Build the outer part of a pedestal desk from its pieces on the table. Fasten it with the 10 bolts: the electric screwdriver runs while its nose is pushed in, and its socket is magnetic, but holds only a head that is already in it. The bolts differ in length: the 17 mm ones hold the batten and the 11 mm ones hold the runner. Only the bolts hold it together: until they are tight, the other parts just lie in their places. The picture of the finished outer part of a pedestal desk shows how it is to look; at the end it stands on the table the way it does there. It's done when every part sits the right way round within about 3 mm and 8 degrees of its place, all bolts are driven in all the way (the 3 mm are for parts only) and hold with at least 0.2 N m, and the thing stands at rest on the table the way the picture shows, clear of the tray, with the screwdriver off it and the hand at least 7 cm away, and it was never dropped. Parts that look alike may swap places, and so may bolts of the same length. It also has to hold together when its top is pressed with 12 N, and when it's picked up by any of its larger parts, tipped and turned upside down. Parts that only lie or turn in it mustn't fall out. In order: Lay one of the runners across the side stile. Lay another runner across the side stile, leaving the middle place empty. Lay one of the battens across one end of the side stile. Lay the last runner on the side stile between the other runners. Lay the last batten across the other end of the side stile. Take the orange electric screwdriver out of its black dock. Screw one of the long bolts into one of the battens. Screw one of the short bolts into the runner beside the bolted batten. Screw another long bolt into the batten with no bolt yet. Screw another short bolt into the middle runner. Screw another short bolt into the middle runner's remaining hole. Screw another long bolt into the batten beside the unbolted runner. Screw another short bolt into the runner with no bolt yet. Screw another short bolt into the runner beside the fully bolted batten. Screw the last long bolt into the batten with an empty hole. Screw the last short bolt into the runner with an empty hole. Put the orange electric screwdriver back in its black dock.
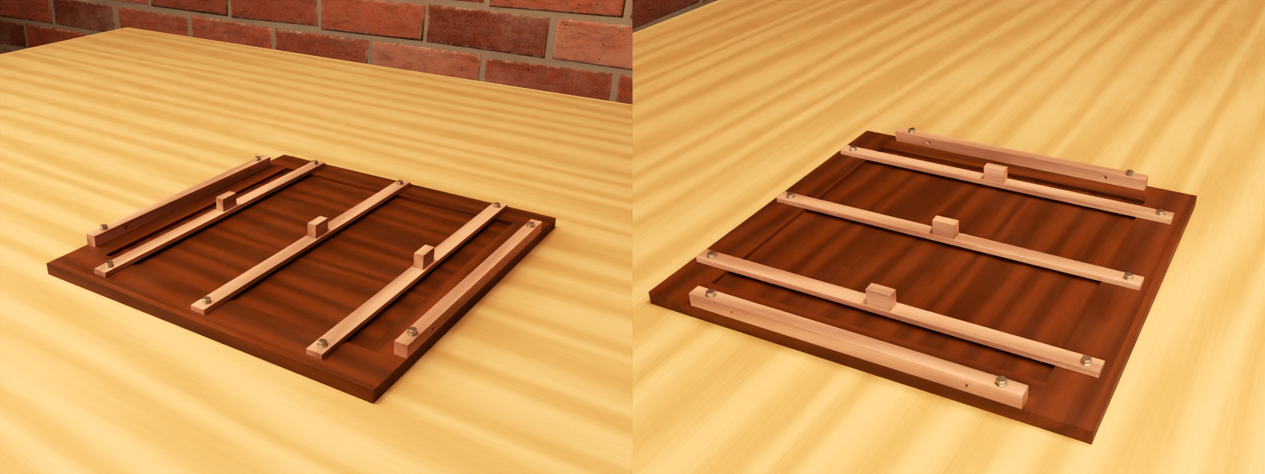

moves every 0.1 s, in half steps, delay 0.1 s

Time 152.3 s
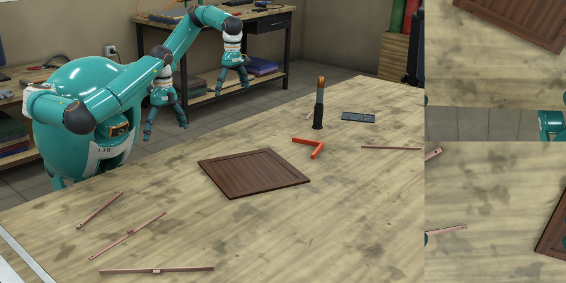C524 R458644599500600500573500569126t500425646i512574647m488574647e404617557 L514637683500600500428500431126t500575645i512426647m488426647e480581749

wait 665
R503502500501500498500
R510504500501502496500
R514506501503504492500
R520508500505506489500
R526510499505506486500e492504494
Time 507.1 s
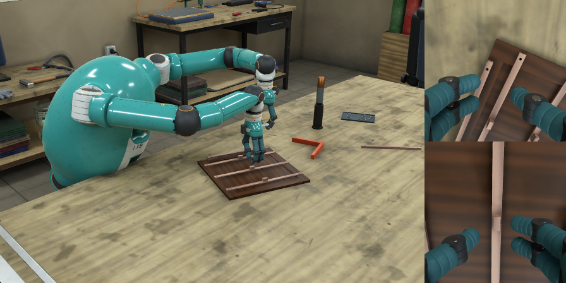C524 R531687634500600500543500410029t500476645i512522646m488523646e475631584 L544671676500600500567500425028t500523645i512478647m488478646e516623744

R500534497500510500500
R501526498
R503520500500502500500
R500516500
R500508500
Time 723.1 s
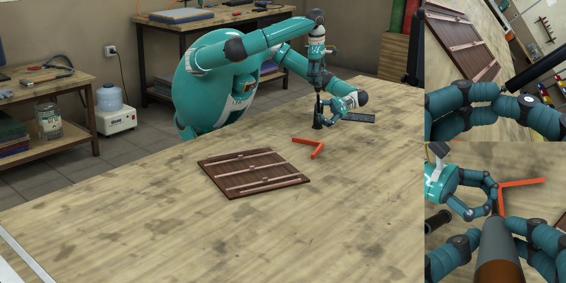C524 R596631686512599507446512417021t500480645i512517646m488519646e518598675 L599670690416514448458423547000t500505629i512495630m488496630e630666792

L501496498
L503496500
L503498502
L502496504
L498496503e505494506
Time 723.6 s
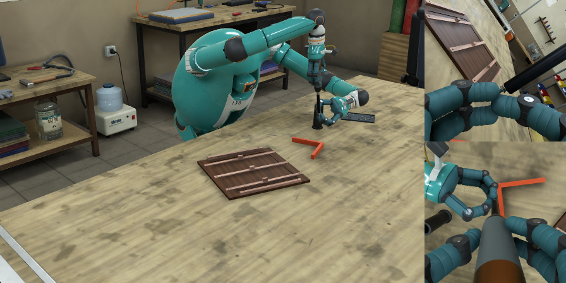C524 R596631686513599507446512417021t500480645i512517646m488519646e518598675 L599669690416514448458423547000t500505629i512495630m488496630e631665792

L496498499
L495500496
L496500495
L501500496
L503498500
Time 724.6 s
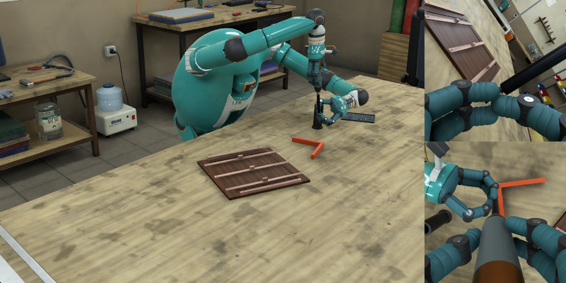C524 R596631686512599507446512417021t500480645i512517646m488519646e518598675 L599669690416514448458423547000t500505629i512495630m488496630e631664792

L501514506
L502518504
L505518504
L505518504
L506512499
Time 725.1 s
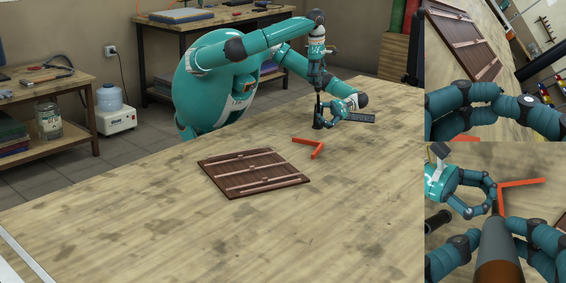C524 R596631686512599507446512417021t500480645i512517646m488519646e518598675 L600673691416514448458423547000t500505629i512495630m488496630e631666793

L505506496
L504500498
hold
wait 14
Lm500502499
L505498504t500498499i500502499
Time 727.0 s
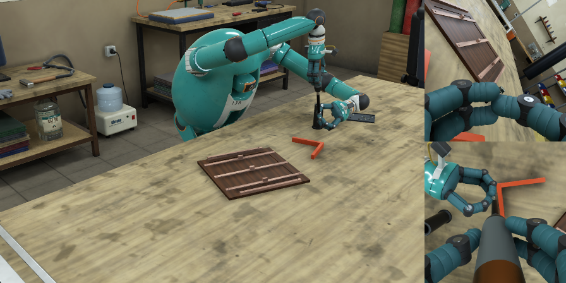C524 R596631686512599507446512417021t500480645i512517646m488519646e518598675 L601674690416514448458423547000t500505629i512495630m488496630e630666793

L511498505
L519498511
L521496512
L517496510
L511498505
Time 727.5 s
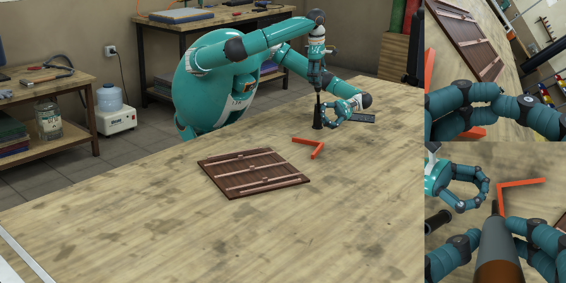C524 R596631686512599507446512417021t500480645i512517646m488519646e518598675 L605673693416514448458423547000t500505629i512495630m488496630e631666794

L506498502
hold
hold
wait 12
L500500503503500500500
R496498499 L504502508507498500500
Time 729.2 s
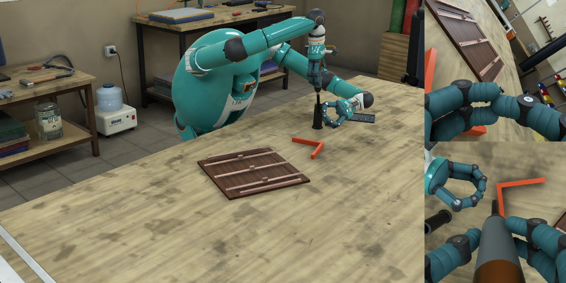C524 R596631686512599507446512417021t500480645i512517646m488519646e518598675 L606673693416514448458422547000t500505629i512495630m488496630e631665794

R494498498 L513502517516494502500
R491498499 L523502529526492502500
R487498498499500502500e488492496 L531502540539490501500
R481498496 L536502549550486502500
R477496494 L542500555555482503500
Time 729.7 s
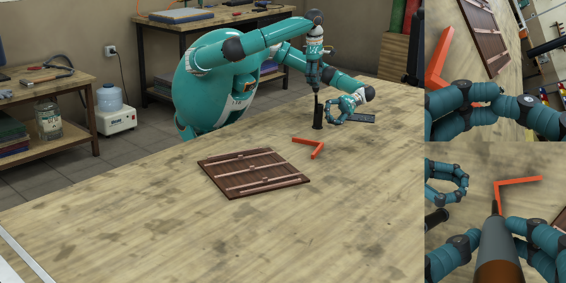C524 R593631686512599506446512417021t500480645i512517646m488519646e516597674 L612674700419527448456413523000t500505629i512495630m488496630e636661801

R475498494500500503500 L542500558556480504500
R470496493 L544498559558478502500
R464496491498500503500 L544498559558476502500
R461496489498500503500 L545498557556474501500
R463496490498500503500 L546498556554470500500
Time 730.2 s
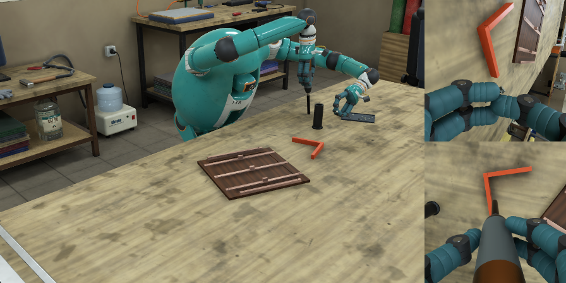C524 R585631684510599505445510417021t500480645i512517646m488519646e510597671 L624674716429553453459415466000t500505629i512495630m488496630e643647815

R462498487499500504500 L546500553552468500500m500502499
R459500488499500504500 L544502554550464499500
R459502488 L544504554550462496500e504448532
R458504489498500503500 L541508552546460494500
R457504488 L540514551544458495500
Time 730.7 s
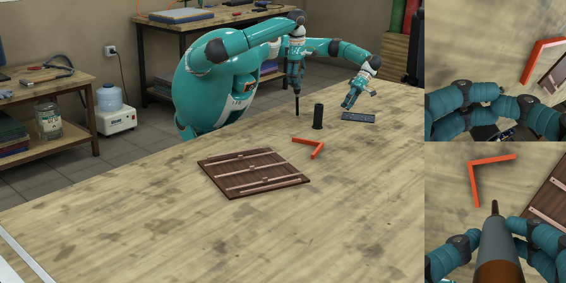C524 R574631680507600504445507417021t500480645i512517646m488519646e501597668 L637676731445575462478444420000t500505629i512495630m488496630e646633824

R459502488499500504500 L543516553542456493500
R461504489499500504500 L543520556540454492500
R461508492498500503500 L544522554539454491500
R461510489498500503500e462498495 L544524554537452490500
R459508488499500504500 L542522555534450487500
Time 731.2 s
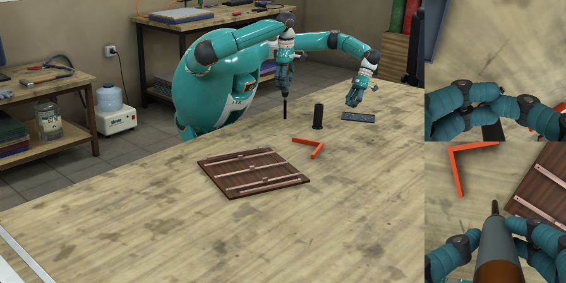C524 R563633678504600502445504417021t500480645i512517646m488519646e491599665 L649681746465590475515479403000t500505629i512495630m488496630e645625831

R461506489 L540522554531450485500
R461508492498500503500 L540526554529448484500
R466508493498500503500 L541526552526446484500
R469508492 L542528551525446483500
R473506493500500503500 L539534545523450482500
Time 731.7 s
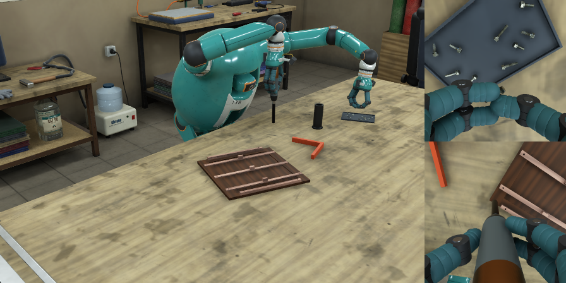C524 R552636675502600501445502417021t500480645i512517646m488519646e482599664 L662688762488599489559498419000t500505629i512495630m488496630e644620837

R477504494 L532542538519458484500
R483502493499500502500 L523544526514470488500
R488502496 L509542511
R491500496499500502500 L500534503
R492500497 L499522502500500500500
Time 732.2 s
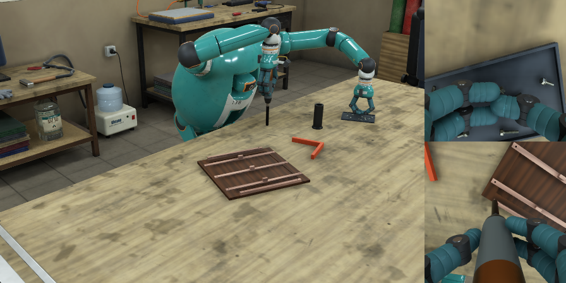C524 R547637673500600500445500417021t500480645i512517646m488519646e476600664 L668699769500600500578500438000t500505629i512495630m488496630e644622837

L499510502
hold
R500498500 L500502500
hold
hold
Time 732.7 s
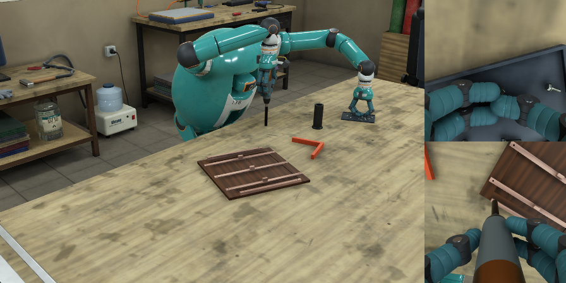C524 R546637673500600500445500417021t500480645i512517646m488519646e476600664 L668701769500600500579500438000t500505629i512496630m488496630e644624837

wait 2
Lt500501500i500499500m500499500
Lt500505500i500496500m500495500
Lt500507501i500494501m500493501
Li500494501m500493501
Lt500505501m500494501
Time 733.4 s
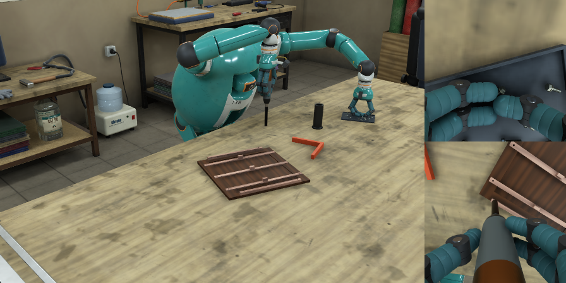C524 R546637673500600500445500417021t500480645i512517646m488519646e476600664 L668701769500600500578500438000t500508629i512493630m488493630e644624837

Li500497501
Lm500497501
L500498500t500502501
L500490500
L501476498t500499500i500500499
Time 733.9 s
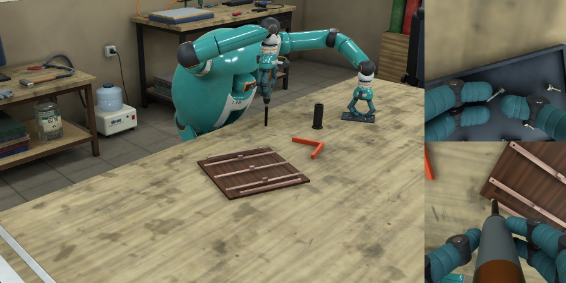C524 R546637673500600500445500417021t500480645i512517646m488519646e476600664 L668701769500600500578500438007t500513629i512489631m488488631e644624837

L501454498t500496498i500502499m500502499
L500446500t500494497i500504498m500504498
L499458502t500494497i500505498m500505497e498478503
L499474502t500501501i500500501m500501500
hold
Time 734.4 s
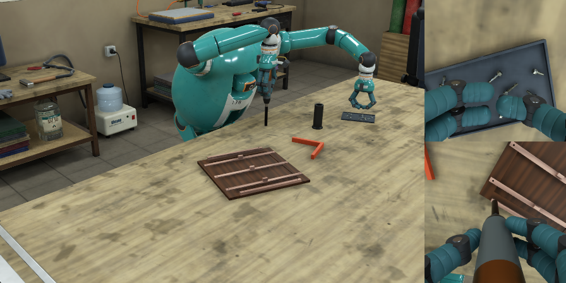C524 R546637673500600500445500417021t500480645i512517646m488519646e475600664 L668691769500600500578500438001t500509627i512492629m488490629e643619838

L499500502
hold
hold
hold
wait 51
L500500500500496500500
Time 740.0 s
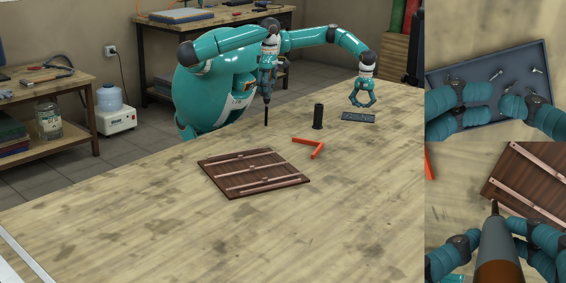C524 R546637673500600500445500417021t500480645i512517646m488519646e475599664 L668690769500600500578500438004t500511629i512490631m488490630e643619839

L500500500500490500500
L500500500500480500500
L498500499500472500500
L498498499500472500500
L500498500500480500500
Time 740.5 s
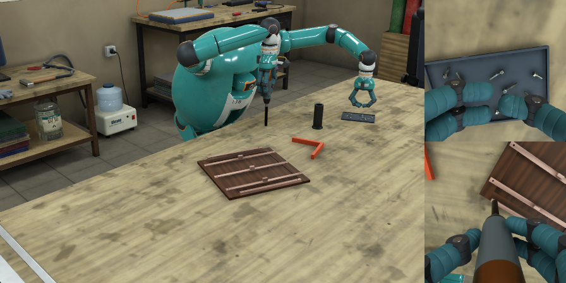C524 R546637673500600500445500417021t500480645i512517646m488519646e475599664 L668690769500600500588500452004t500511629i512490631m488490630e643619839

L500500500500490500500
L500500500500496500500
hold
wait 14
L500504500
L500514503
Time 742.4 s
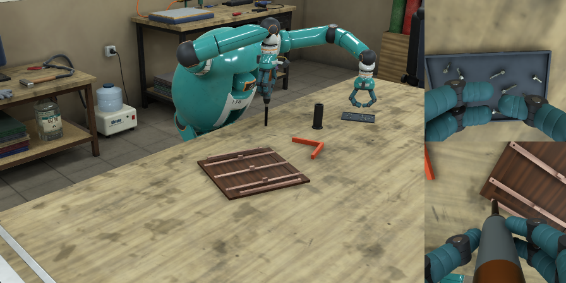C524 R546637673500600500445500417021t500480645i512517646m488519646e475599664 L668689769500600500591500458004t500511629i512490631m488490630e643619839

L500528503
L502542501
L500546500
L500536500
L500522500
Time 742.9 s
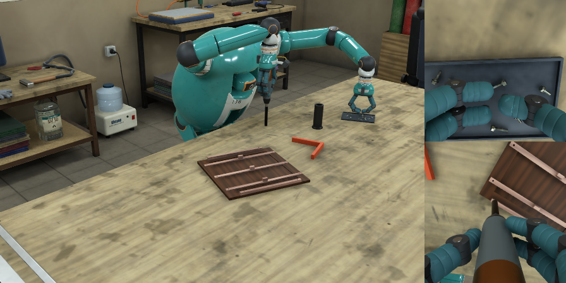C524 R546637673500600500445500417021t500480645i512517646m488519646e475599664 L668698769500600500591500458004t500511629i512490631m488490630e644622838

L499514502
L499508502
hold
hold
Li500499500
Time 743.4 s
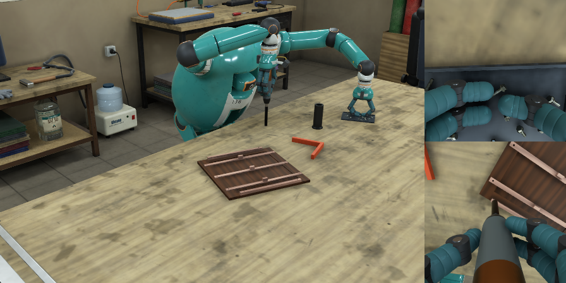C524 R546637673500600500445500417021t500480645i512517646m488519646e475599664 L668701769500600500591500458004t500511629i512490631m488490630e644623837

hold
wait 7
L499502502
L499504504m500501500
Lm500499500
L498504503t500498500i500501500m500501500
